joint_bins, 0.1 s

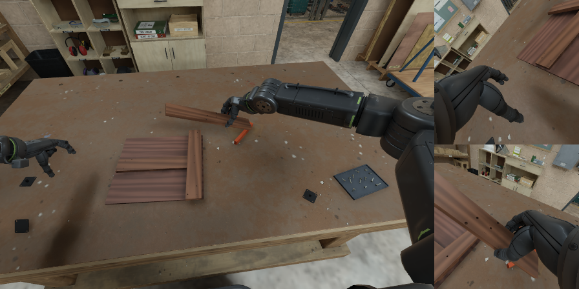R joints 84 40 -98 87 67 -35 63, 631 -99 144, -1 43 -90, 100 7 3, 44, tips 13 11 104, 17 67 105, 3 68 105, -10 68 102, -23 64 92. L joints 42 73 -49 88 86 -48 -10, 539 421 106, -1 -4 -100, -95 31 -1, 75, tips 13 5 105, 20 -83 106, 5 -83 106, -8 -34 55, -18 -33 50. Torso joints 688. Base. Camera 131 -8 595, 65 -8 -76, -12 -99 0

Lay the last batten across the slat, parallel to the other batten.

126 131 132 135 124 125 145 92 128 128 128 128 128 128 128 128 128 128 128 128 128 128 128 127 128 128 133 126 129 147 237 128 128 128 128 128 128 128 128 128 128 128 128 128 128 128 128 128 128 128
